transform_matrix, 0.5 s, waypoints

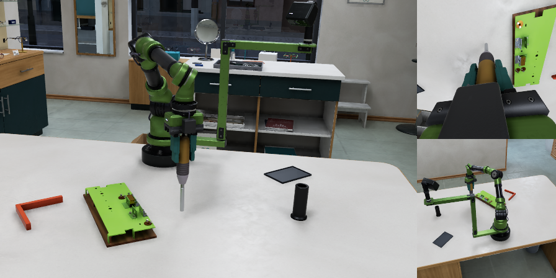R 458 153 192, 0 0 -100, 53 -85 0, 35. Camera 1586 345 612, -95 -10 -31, -12 99 4
matrix: 0.847 0.531 0.000 0.458 0.531 -0.847 0.002 0.153 0.001 -0.002 -1.000 0.192; gripper: 0.035

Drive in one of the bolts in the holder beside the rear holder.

matrix: 0.848 0.530 0.009 0.503 0.530 -0.848 0.005 0.078 0.011 0.000 -1.000 0.237; gripper: 0.000
